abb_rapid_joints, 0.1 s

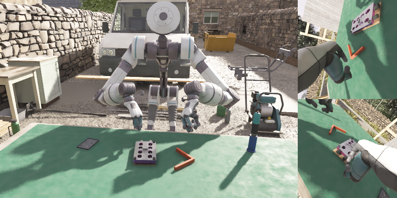R joints 59 32 -33 113 37 -79 17, 715 -101 76, 1 3 -100, 89 45 3, 1, tips 25 41 133, 27 71 135, 9 54 89. L joints 63 40 -36 114 22 -78 -3, 772 234 118, 31 44 -84, -82 58 0, 7, tips 24 -39 134, 26 -78 136, 9 -54 93. Torso joints 422. Base. Camera 1922 126 689, -94 -12 -33, -13 99 0
T_ROB_R: MoveAbsJ [59.0,31.9,-33.1,112.8,37.0,-79.4,17.0], vmax, fine, tool0;
T_ROB_R: g_MoveTo 1.3;
T_ROB_R: Set_thumb [24.5,40.6,133.4];
T_ROB_R: Set_index [27.1,70.7,135.3];
T_ROB_R: Set_middle [9.0,53.8,89.4];
T_ROB_L: MoveAbsJ [62.8,39.7,-36.2,113.8,21.8,-78.4,-3.1], vmax, fine, tool0;
T_ROB_L: g_MoveTo 7.1;
T_ROB_L: Set_thumb [24.3,-38.7,133.5];
T_ROB_L: Set_index [26.1,-78.3,135.8];
T_ROB_L: Set_middle [8.8,-54.1,93.1];
Set_torso [422.2];
Set_base [0.0,0.0,0.0];

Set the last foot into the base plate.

T_ROB_R: MoveAbsJ [61.1,30.7,-33.0,110.2,36.7,-79.9,17.2], vmax, fine, tool0;
T_ROB_R: g_MoveTo 0.0;
T_ROB_R: Set_thumb [24.4,41.8,133.0];
T_ROB_R: Set_index [27.1,69.0,134.5];
T_ROB_L: MoveAbsJ [60.9,44.3,-36.6,116.1,15.3,-76.5,-4.3], vmax, fine, tool0;
T_ROB_L: Set_thumb [24.2,-38.2,133.5];
T_ROB_L: Set_index [26.1,-78.3,135.7];
T_ROB_L: Set_middle [8.8,-54.2,93.3];
Set_base [0.1,0.0,0.0];
